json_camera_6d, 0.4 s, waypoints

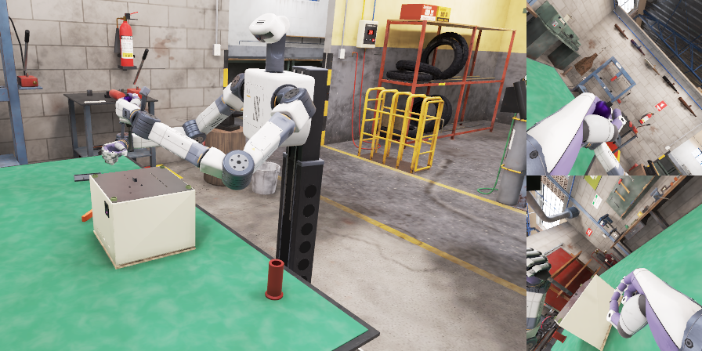R -550 -77 1612, 64 34 -69, -76 13 -64, 0, tips 18 40 106, 19 52 108, 7 43 68, -10 41 61, -21 40 55. L -452 -264 1488, 7 -40 91, 99 17 0, 0, tips 36 -63 103, 20 -37 69, 5 -36 69, -9 -32 64, -22 -30 62. Base. Camera 655, 5 -94 -32
{"right": {"position": [-0.550, -0.077, 1.612], "rotation": [0.130, -0.930, -0.343, -0.757, 0.131, -0.641], "gripper": 0.000, "thumb": [0.018, 0.040, 0.106], "index": [0.019, 0.052, 0.108], "middle": [0.007, 0.043, 0.068], "ring": [-0.010, 0.041, 0.061], "little": [-0.021, 0.040, 0.055]}, "left": {"position": [-0.452, -0.264, 1.488], "rotation": [0.158, -0.901, -0.405, 0.985, 0.172, 0.001], "gripper": 0.000, "thumb": [0.036, -0.063, 0.103], "index": [0.020, -0.037, 0.069], "middle": [0.005, -0.036, 0.069], "ring": [-0.009, -0.032, 0.064], "little": [-0.022, -0.030, 0.062]}, "base": [0.000, 0.000, 0.000]}

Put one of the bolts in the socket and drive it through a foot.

{"right": {"position": [-0.595, -0.066, 1.658], "rotation": [0.285, -0.812, -0.509, -0.857, 0.023, -0.515], "gripper": 0.000, "thumb": [0.019, 0.042, 0.105], "index": [0.020, 0.049, 0.106], "middle": [0.006, 0.043, 0.069], "ring": [-0.010, 0.041, 0.061], "little": [-0.021, 0.040, 0.055]}, "left": {"position": [-0.452, -0.265, 1.488], "rotation": [0.159, -0.902, -0.401, 0.985, 0.174, -0.001], "gripper": 0.000, "thumb": [0.034, -0.065, 0.102], "index": [0.021, -0.045, 0.059], "middle": [0.005, -0.046, 0.057], "ring": [-0.011, -0.043, 0.051], "little": [-0.022, -0.041, 0.047]}, "base": [0.000, 0.000, 0.000]}
